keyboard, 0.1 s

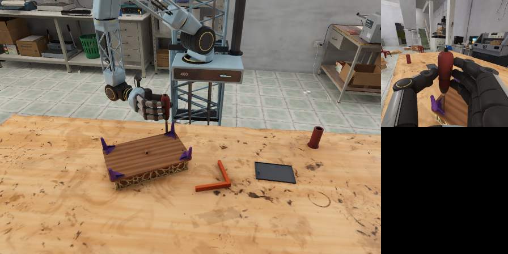R -98 505 894, 82 -2 -57, -57 0 -82, 29, tips 0 -26 175, 30 26 177, 0 26 178, -30 24 177. Camera 702, 1 56 83, 100 -2 0

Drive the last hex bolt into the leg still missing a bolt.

> f1 x15
